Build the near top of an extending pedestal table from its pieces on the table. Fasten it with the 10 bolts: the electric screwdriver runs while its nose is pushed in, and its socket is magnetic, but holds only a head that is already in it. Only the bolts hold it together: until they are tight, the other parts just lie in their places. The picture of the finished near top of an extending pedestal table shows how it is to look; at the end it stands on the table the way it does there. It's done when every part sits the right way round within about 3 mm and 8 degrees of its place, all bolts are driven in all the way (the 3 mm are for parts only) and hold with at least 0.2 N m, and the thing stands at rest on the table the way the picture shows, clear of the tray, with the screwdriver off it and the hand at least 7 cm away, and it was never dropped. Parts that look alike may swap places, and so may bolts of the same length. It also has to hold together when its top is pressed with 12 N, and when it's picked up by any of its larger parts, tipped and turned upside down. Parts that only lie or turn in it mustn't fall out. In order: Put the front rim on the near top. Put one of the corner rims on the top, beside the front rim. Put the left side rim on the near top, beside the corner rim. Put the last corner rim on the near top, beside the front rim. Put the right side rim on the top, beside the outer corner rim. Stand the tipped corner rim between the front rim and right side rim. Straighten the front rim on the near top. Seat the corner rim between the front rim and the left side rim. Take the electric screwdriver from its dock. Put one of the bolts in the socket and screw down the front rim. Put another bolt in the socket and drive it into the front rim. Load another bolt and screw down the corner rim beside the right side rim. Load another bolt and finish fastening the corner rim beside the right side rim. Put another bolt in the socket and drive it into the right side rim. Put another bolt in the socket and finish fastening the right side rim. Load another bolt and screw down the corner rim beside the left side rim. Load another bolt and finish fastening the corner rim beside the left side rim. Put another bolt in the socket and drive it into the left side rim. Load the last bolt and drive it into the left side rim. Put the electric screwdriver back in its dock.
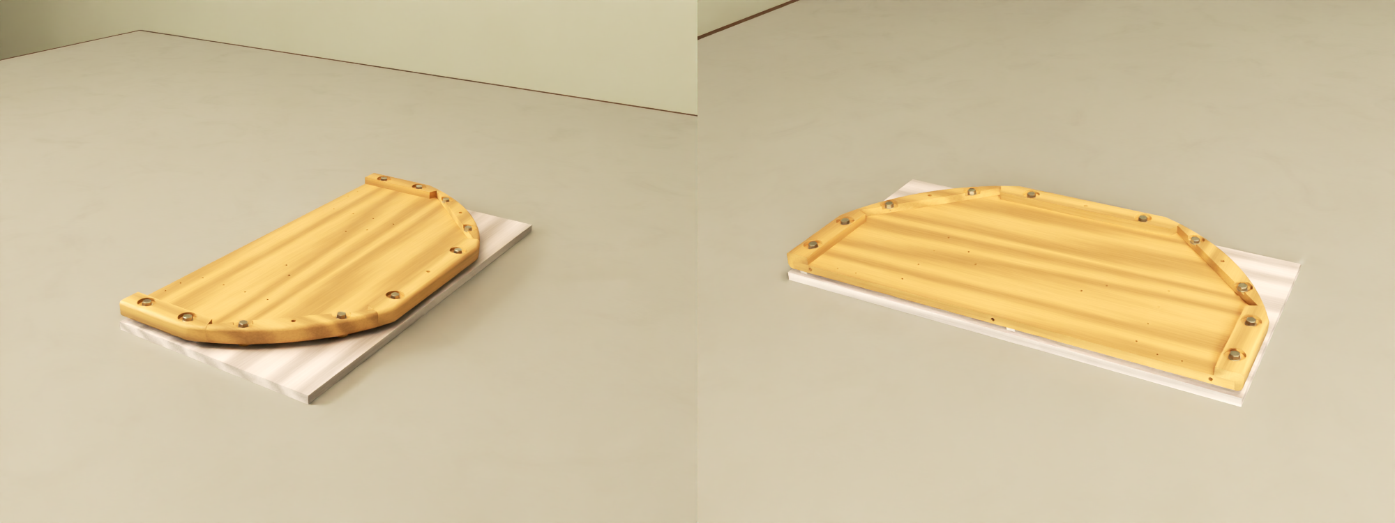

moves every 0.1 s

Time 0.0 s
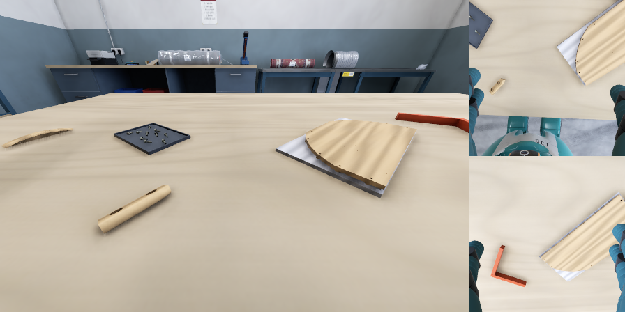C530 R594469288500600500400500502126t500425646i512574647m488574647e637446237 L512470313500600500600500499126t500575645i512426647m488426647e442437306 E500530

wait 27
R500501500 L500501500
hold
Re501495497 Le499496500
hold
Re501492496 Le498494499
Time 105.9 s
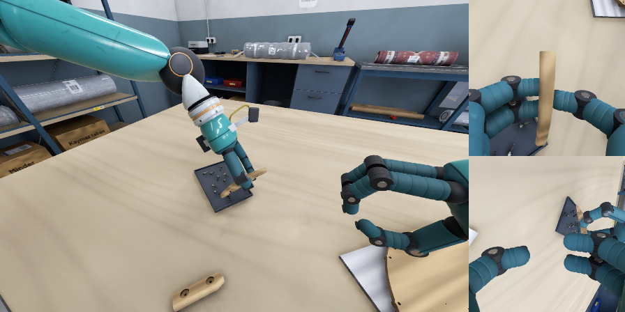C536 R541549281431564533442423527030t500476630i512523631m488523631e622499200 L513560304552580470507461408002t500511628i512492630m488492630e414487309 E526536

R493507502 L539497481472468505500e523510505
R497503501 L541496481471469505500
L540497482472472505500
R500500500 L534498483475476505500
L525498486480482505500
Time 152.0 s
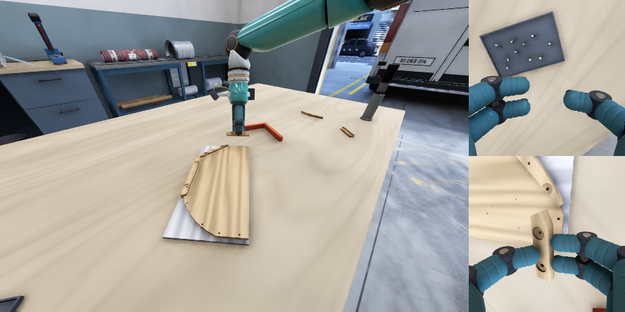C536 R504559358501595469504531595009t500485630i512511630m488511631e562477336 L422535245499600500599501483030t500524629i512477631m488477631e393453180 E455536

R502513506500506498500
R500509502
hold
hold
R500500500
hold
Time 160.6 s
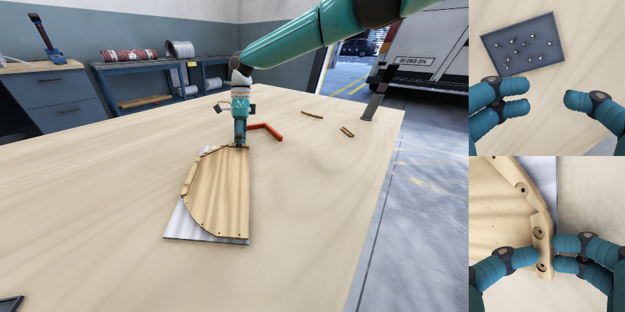C536 R505569358499595469508531595011t500484629i512512631m488512631e560484335 L422535245499600500599501483030t500524629i512477631m488477631e393453180 E455536

R500501500
Rt500499500i500502500m500503500
hold
Rt500499500i500503500m500503500
hold
R500499501
hold
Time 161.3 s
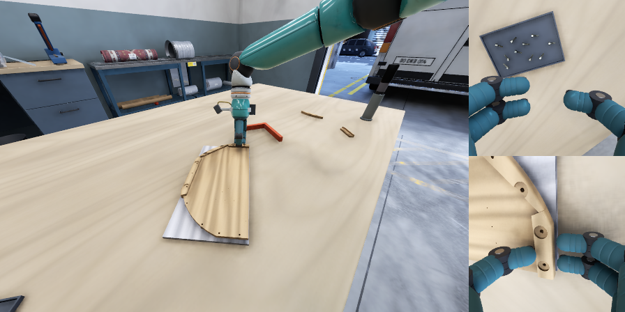C536 R505569358499595469508531595018t500481629i512517631m488517631e560484335 L422535245499600500599501483030t500524629i512477631m488477631e393453180 E455536

hold
Rt500501500
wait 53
Rt500498500i500501500m500502500
R500498501t500494500i500506500m500506500
R500494503
R500485505
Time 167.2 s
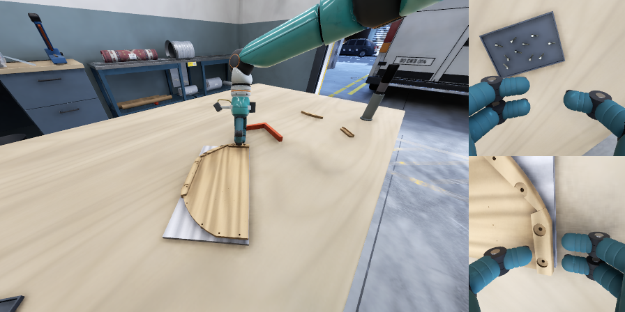C536 R505567359499595469508531595028t500477629i512522631m488522631e560483335 L422535245499600500599501483030t500524629i512477631m488477631e393453180 E455536

R500474505
R507470509501499500500e510479503
R518472514503497501500
R529479519505496501500
R537484525507495501500
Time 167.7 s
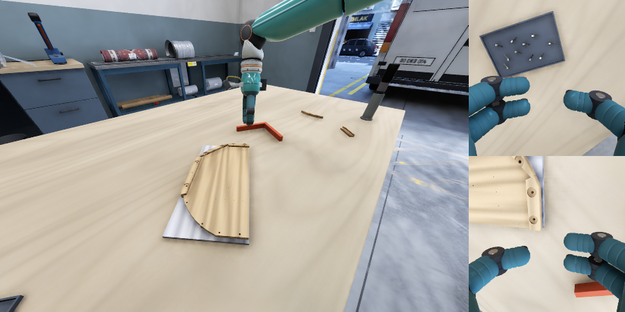C536 R515552367499597475503525597030t500476629i512523631m488523631e568473336 L422534245499600500599501483030t500524629i512477631m488477631e393453180 E455536

R541489529507494501500
R541489531507494500500
R542487531508495500500
R545487531508494500500
R545488530508494500500e517488495
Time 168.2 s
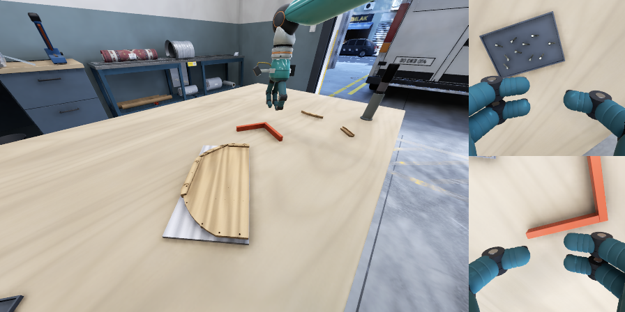C536 R538546385500599489491511599030t500476629i512523631m488523631e580467334 L422535245499600500599501483030t500524629i512477631m488477631e393453180 E455536

R543489529507494500500
R537490526506495500500
R532492522506496500500
R522493516505497500500
R514495509503498499500
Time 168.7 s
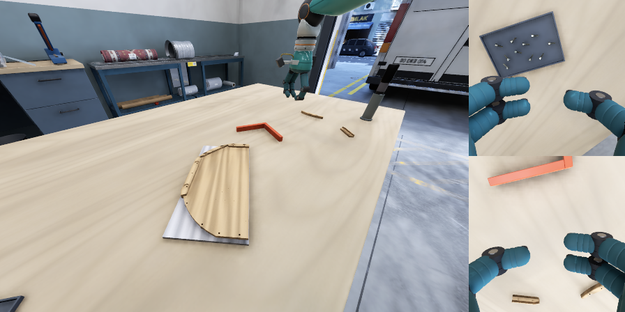C536 R555542396500600499484501599030t500476629i512523631m488523631e586464331 L422535245499600500599501483030t500524629i512477631m488477631e393453180 E455536

R507498504
hold
hold
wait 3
B500499500
B500495500
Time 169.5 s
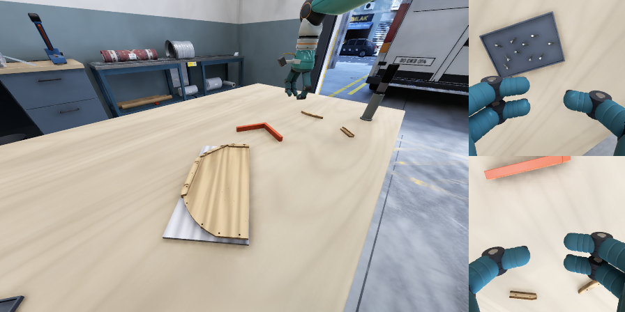C536 R557541397501600500483500599030t500476629i512523631m488523631e586464331 L422535245499600500599501483030t500524629i512477631m488477631e393453180 E455536

B500489500
B500483500
B500478500
B499474500
B499471501
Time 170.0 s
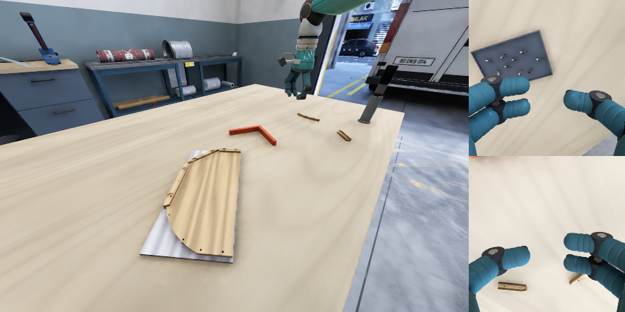C536 R557541400501600500482500598030t500476629i512523631m488523631e586464333 L424535246499600500599501484030t500524629i512477631m488477631e394452180 E455536

B500468501
B500466500
B500465500
B500465500
B500466501
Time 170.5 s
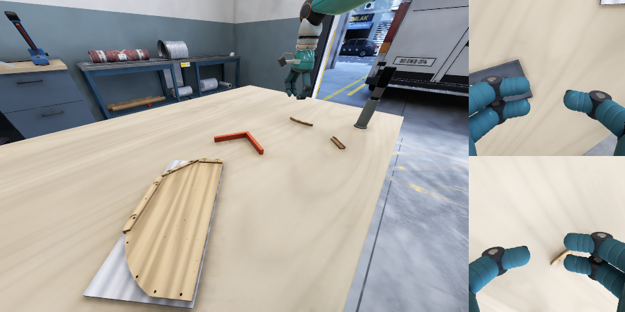C536 R553541400501600500483500599030t500476629i512523631m488523631e581464333 L418535247499600500599501483030t500524629i512477631m488477631e388453181 E455536

R500500500 B499468501
B499470500
B500474500
B500478500
B500483500
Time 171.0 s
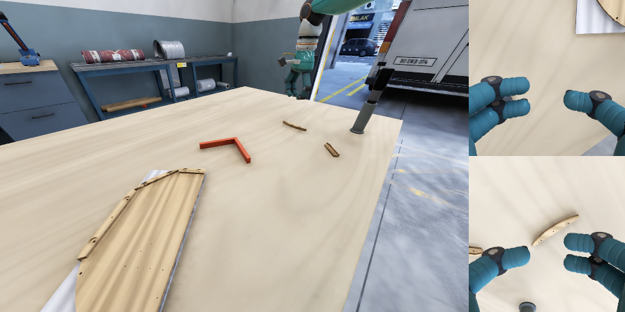C537 R556543397501600500483500599030t500476629i512523631m488523631e584465330 L421536245499600500598501483030t500524629i512477631m488477631e391454179 E455536

B500488500
B500493500
hold
hold
hold
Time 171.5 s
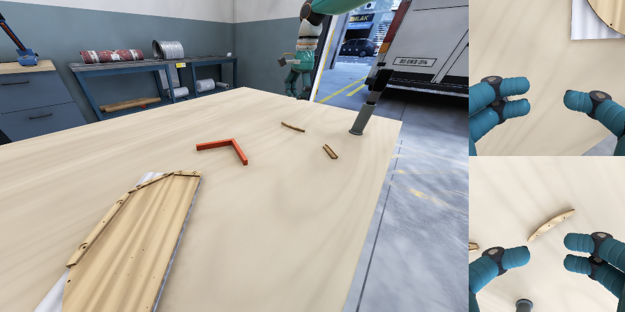C536 R556541397501600500483500599030t500476629i512523631m488523631e586465331 L422535244499600500599501483030t500524629i512477631m488477631e393453179 E455536

hold
hold
hold
hold
hold
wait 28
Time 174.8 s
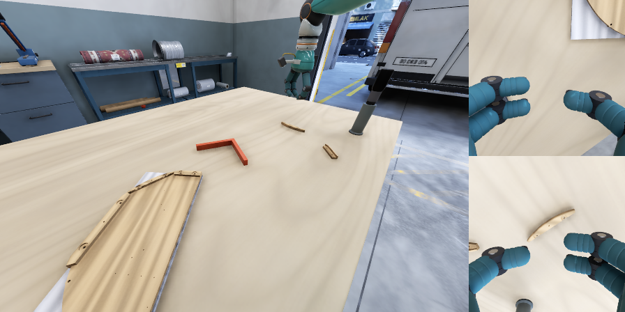C536 R556541397501600500483500599030t500476629i512523631m488523631e586465331 L422535244499600500599501483030t500524629i512477631m488477631e393453179 E455536

R500501500500496500500
R501501500500490500500
R502503500500480500500
R504506500500469500500
R504508500500461500500
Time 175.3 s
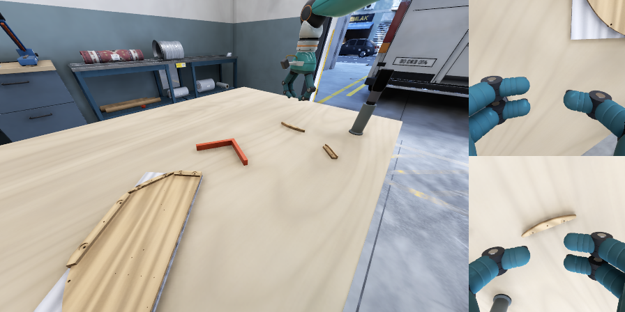C536 R557542397501600500461500592030t500476629i512523631m488523631e586465331 L422535244499600500599501483030t500524629i512477631m488477631e393453179 E455536

R505509500500457500500
R504509500500455500500
R505509500499455500500
R504508501499454500500e498503501
R504508501500454500500
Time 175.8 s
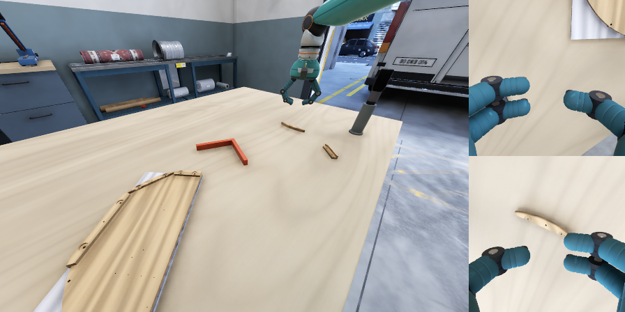C536 R560548397501600499403501525030t500476629i512523631m488523631e587468331 L422535244499600500599501483030t500524629i512477631m488477631e393453179 E455536

R504508501500455500500
R504508501500455500500
R504511500500457500500
R504513500500460500500
R503516500500471500500
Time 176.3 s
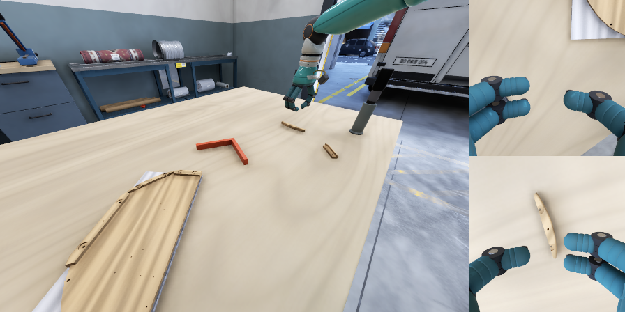C536 R562553397501600500416501445030t500476629i512523631m488523631e587472331 L422535244499600500599501483030t500524629i512477631m488477631e393453179 E455536

R501521500500483500500
R500521499500493500500
R500515499500498500500
R500508499
hold
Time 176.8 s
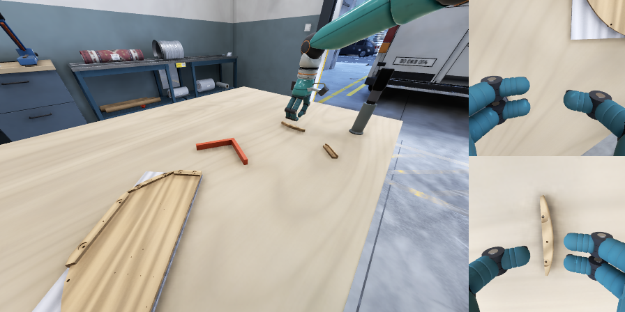C536 R562562397501600500426500433030t500476629i512523631m488523631e585477331 L422535244499600500599501483030t500524629i512477631m488477631e393453179 E455536

hold
hold
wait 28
R499502501t500501500i500499500m500499500
R498507502
R497513503t500502500
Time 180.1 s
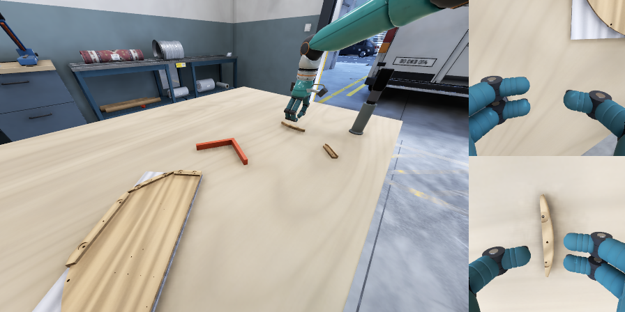C536 R562563397501600500426500433029t500477629i512523631m488523631e584478331 L422535244499600500599501483030t500524629i512477631m488477631e393453179 E455536

R497517504t500504499i500498499m500497499
R498517504t500506498i500496498m500496498
R499514502t500506498i500495498m500495498e489508501
R499510501t500498501i500500501m500501501
R499507500m500502501
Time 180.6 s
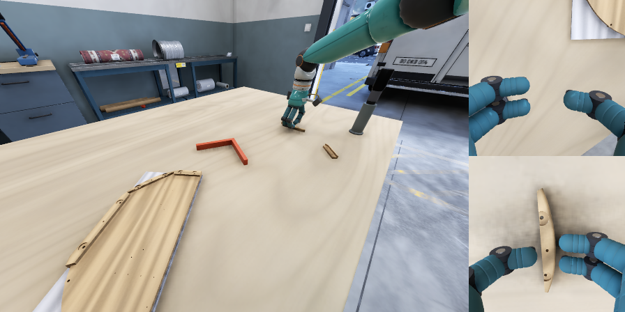C536 R561571399501600500426500433019t500482628i512519629m488519629e578484332 L422535244499600501599501483030t500524629i512477631m488477631e393453179 E455536

R500506500
R500503500
hold
hold
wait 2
Rt500506500i500495500m500495500
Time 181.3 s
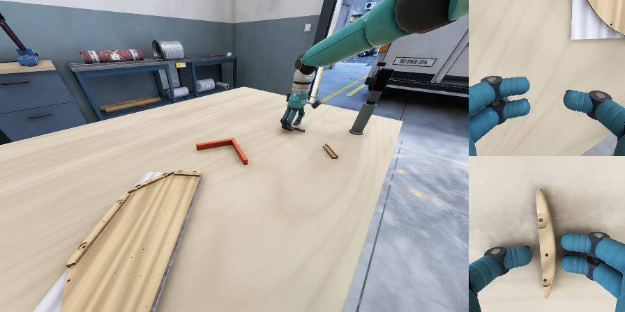C536 R561573399501600500426500433026t500478630i512521631m488521631e577485332 L422535244499600500599501483030t500524629i512477631m488477631e393453179 E455536

hold
Ri500495500m500495500
Rt500503500i500495500m500495500
Rt500502500i500495500m500495500
Rt500502500i500495500m500495500
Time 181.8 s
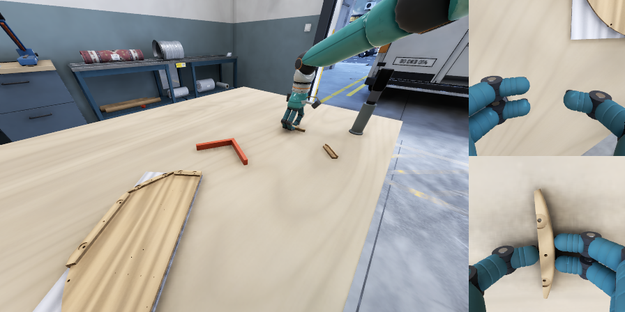C536 R561573399501600500426500433013t500484630i512514631m488514631e577485332 L422535244499600500599501483030t500524629i512477631m488477631e393453179 E455536

Rt500503500i500494500m500495500
Rt500500499i500499499m500500499
Rt500502498i500498498m500499499
Rt500504497i500497497m500498498
Rt500505497m500496498
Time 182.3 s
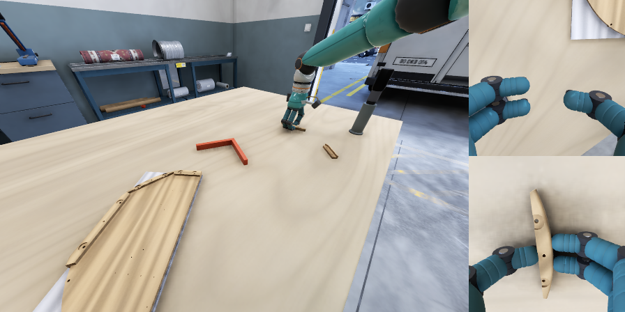C536 R561573399501600500426500433010t500485629i512512631m488513631e577485332 L422535244499600500599501483030t500524629i512477631m488477631e393453179 E455536

Rt500504498
Rt500504498i500496498m500495498
hold
hold
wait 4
E506500
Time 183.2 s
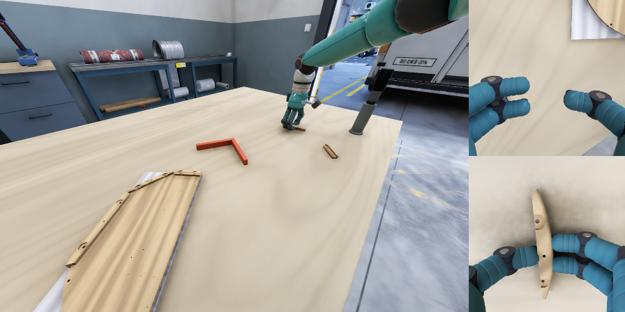C536 R561573399501600500426500433009t500485629i512511630m488511630e577485332 L422535244499600500599501483030t500524629i512477631m488477631e393453179 E455536

E527500
E559500
E592500
E616500
E625500
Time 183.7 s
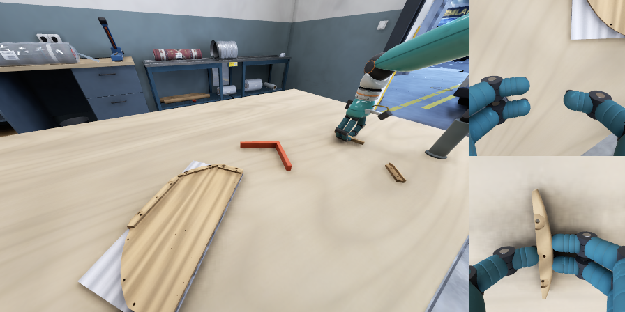C537 R607571371501600500410500456009t500485629i512511630m488511630e604484303 L431533261499600501590501456030t500524629i512477631m488477631e385451207 E474536

E618500
E596500
E562500
hold
hold
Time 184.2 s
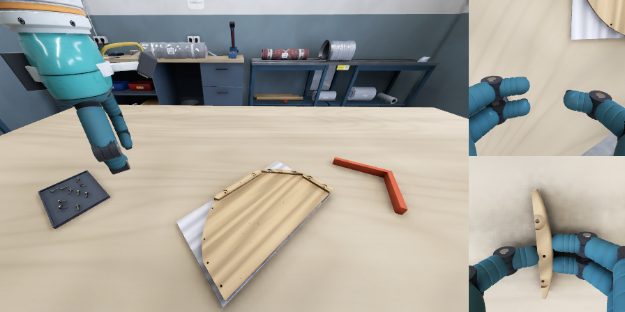C536 R665572303500600499400500507009t500485629i512511630m488511630e628485246 L457534298500600501556501417030t500524629i512477631m488477631e390453274 E501536

hold
hold
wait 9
Rt500504499
hold
hold
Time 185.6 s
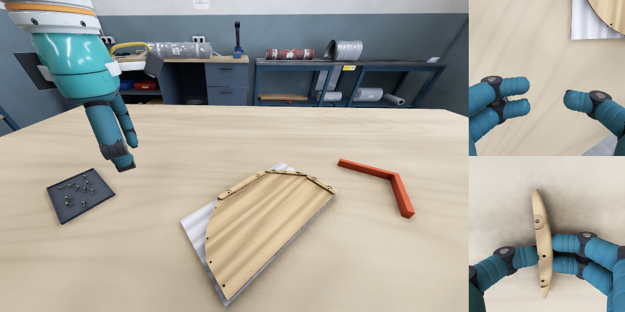C536 R667572299500600499400500510009t500485629i512511630m488511630e628485242 L459534299500600501554501416030t500524629i512477631m488477631e391453276 E503536

hold
L499500500
R500494500 L494500501500498500500
R499486500 L487500501500496500500
R494477500 L474499501500491500500
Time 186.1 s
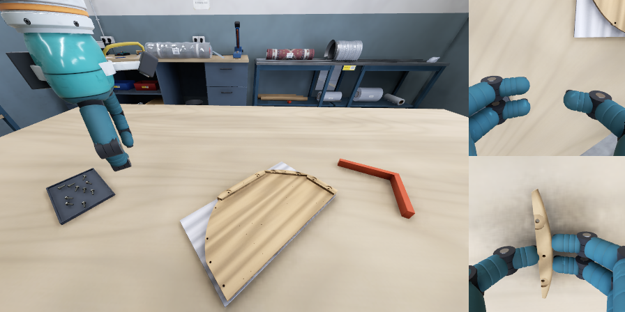C536 R667569299500600499400500510009t500485629i512511630m488511630e629482241 L456534299500600501556501417030t500524629i512477631m488477631e389452274 E503536

R486472499i500496499 L462499501500487500500
R470479498500500499500 L453498502500485500500
R455491497500500498500 L451499502500485500500
R449498496500500498500i500496498 L457500502499486500500
R448498496500500498500e503485493 L465501502499489500500e486494478
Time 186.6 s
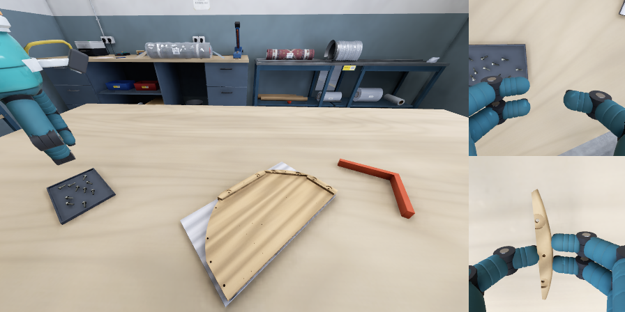C536 R649561298504600500401504510009t500485629i512511631m488511630e635471232 L432534300500600500576500435030t500524629i512477631m488477631e375450259 E503536

R449498497499501498500 L476501501500493501500
R451498498499501498500 L486501500500495501500
R449501498499500498500 L493502500
R449499500500500498500
R449499500500500498500 L500500501501500500500
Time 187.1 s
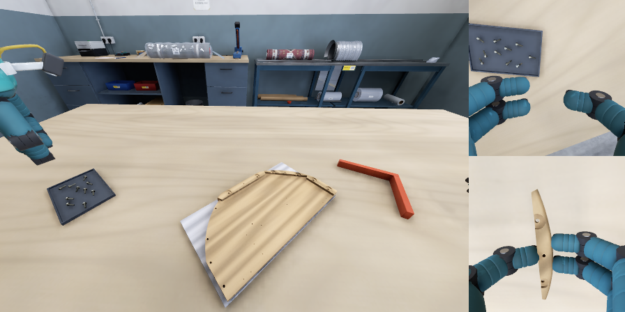C536 R621560297509600499401509511009t500485630i512511631m488511630e634469233 L425535300500600500581500442030t500524629i512477631m488477631e372450254 E503536

R449499498499500498500 L501500500
R448499498499501498500
R447498498499501498500e489509523
R446498499499500498500t500505498
R446498501500500498500
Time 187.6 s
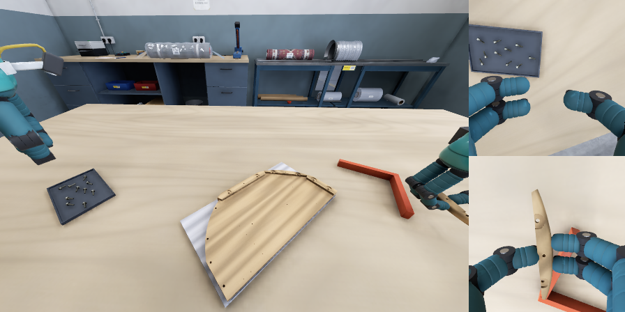C536 R595560296513599498401513511009t500485630i512511631m488511630e629474244 L425535300499600500581501442030t500524629i512477631m488477631e372450255 E503536

R446498501500500498500
R447499501499500497500
R448499498
R448498496500501498500
R447499496500501497500
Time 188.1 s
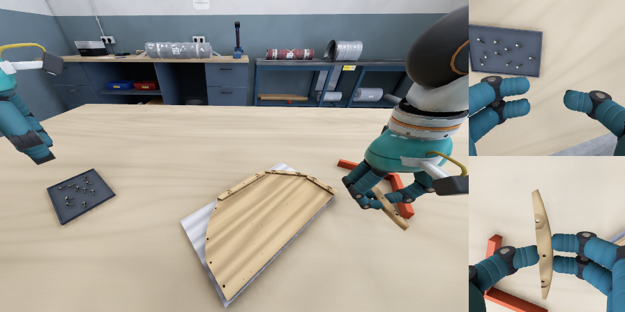C536 R565559296517598498402518511009t500486630i512511631m488511630e615484261 L425535300499600501581501442030t500524629i512477631m488477631e372449254 E503536

R446501498499500497500e459513532
R447501498499500498500
R447499497500500498500
R449499497500500498500
R449499497500500497500
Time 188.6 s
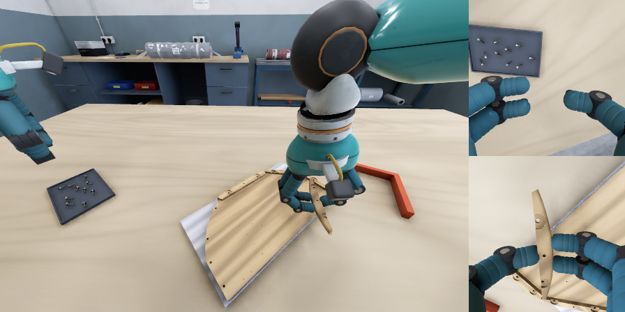C536 R533558294523597497403523512009t500486630i512511631m488511630e591490276 L425535300499600501581501442030t500524629i512477631m488477631e372449254 E503536

R447499498500500497500
R446498499500500498500
R447498498500500498500e446495512
R449498497500500498500e445487510
R451498497500500498500
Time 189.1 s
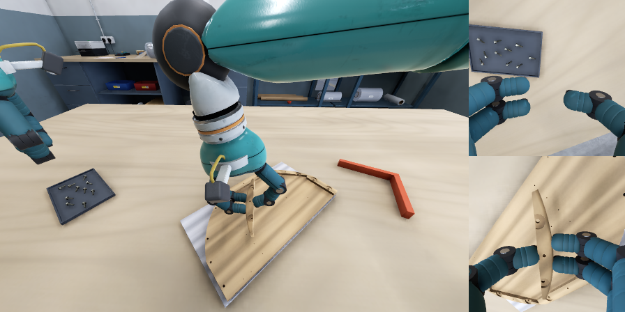C536 R504557293528596496405528512009t500486630i512511631m488511630e560490283 L425534300499600501581501442030t500524629i512477631m488477631e372449254 E503536

R453499498500501498500
R464507499
R478513501
R490514500500500500500t500504497 L500500500
R497511499
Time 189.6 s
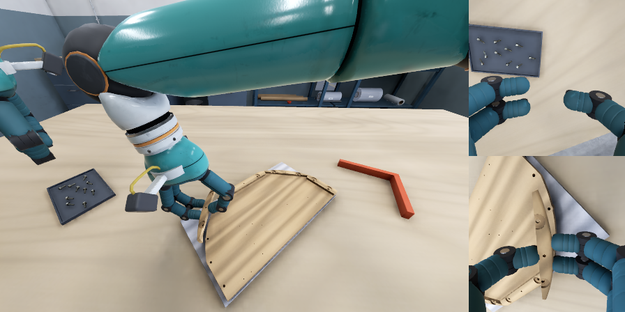C536 R487561293531595496406531513009t500486630i512511631m488511630e541492281 L425535300500600500581501442030t500524629i512477631m488477631e372449254 E503536

R499507500
hold
Rt500504498
hold
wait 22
Rt500504499
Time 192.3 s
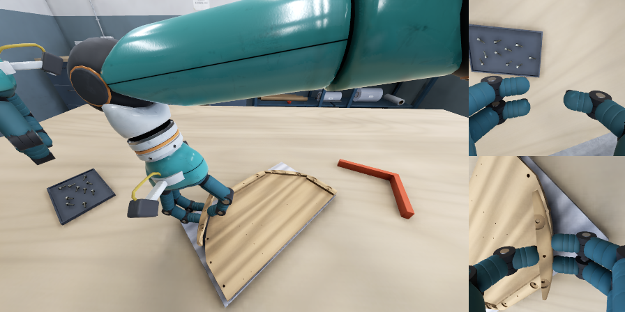C536 R487563292530595496406531513009t500486629i512511631m488511630e541493280 L425535300500600501581501442030t500524629i512477631m488477631e372449254 E503536

hold
hold
Rt500504498
hold
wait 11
R500502500
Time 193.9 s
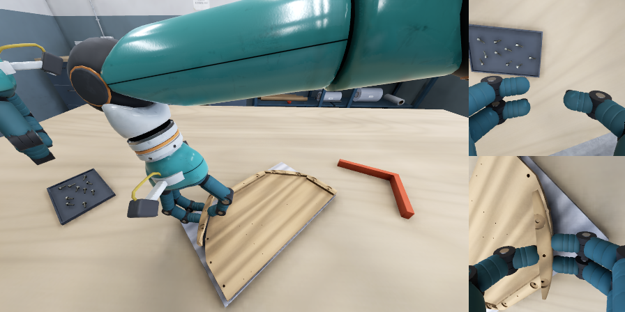C536 R487563292530595496406531513009t500485630i512511631m488511630e541493280 L425535300500600501581501442030t500524629i512477631m488477631e372449254 E503536

R499507500500500499500
R499511500
R499512500499501500500
R500511499
R500509499
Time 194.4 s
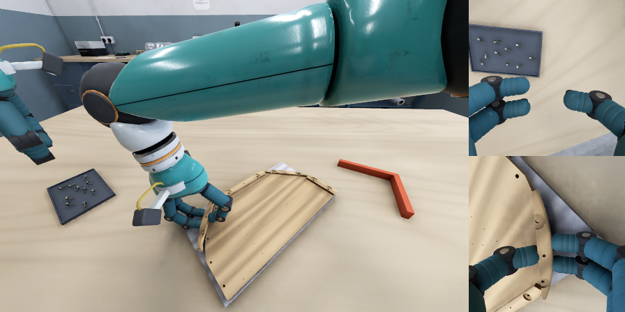C536 R487568292531595495406532513009t500485630i512511631m488511630e539496279 L425535300500600501581501442030t500524629i512477631m488477631e372449254 E503536

R500506500
R501503501
R501503501
R502504501
Ri500496498
